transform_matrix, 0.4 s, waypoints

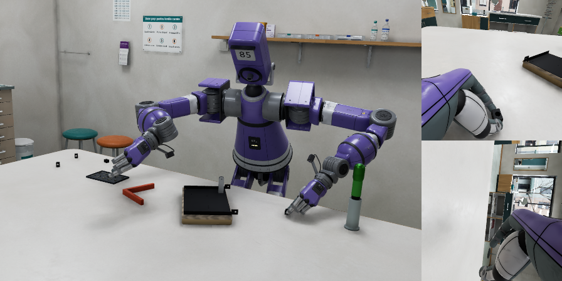R 716 -290 911, 28 -77 -57, 94 34 1, 23, tips 15 21 124, 15 73 125, 6 44 74, -10 40 66. L 449 234 777, 2 -61 -79, -100 -2 -1, 7, tips 16 -30 124, 16 -61 126, 7 -45 63, -10 -43 56. Base. Camera 1805 409 1324, -92 -32 -23, -34 94 4
right matrix: -0.187 0.942 0.280 0.716 0.543 0.337 -0.769 -0.290 -0.819 0.008 -0.574 0.911; gripper: 0.023; thumb: 0.015 0.021 0.124; index: 0.015 0.073 0.125; middle: 0.006 0.044 0.074; ring: -0.010 0.040 0.066
left matrix: 0.012 -1.000 0.019 0.449 -0.791 -0.021 -0.611 0.234 0.612 -0.007 -0.791 0.777; gripper: 0.007; thumb: 0.016 -0.030 0.124; index: 0.016 -0.061 0.126; middle: 0.007 -0.045 0.063; ring: -0.010 -0.043 0.056
base: 0.000 0.000 0.000

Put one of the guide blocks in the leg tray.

right ring: -0.010 0.040 0.067
left matrix: -0.339 -0.931 -0.134 0.466 -0.843 0.364 -0.397 0.203 0.418 -0.022 -0.908 0.841; gripper: 0.000; thumb: 0.018 -0.047 0.119; index: 0.018 -0.044 0.120; middle: 0.007 -0.044 0.063; ring: -0.010 -0.042 0.056
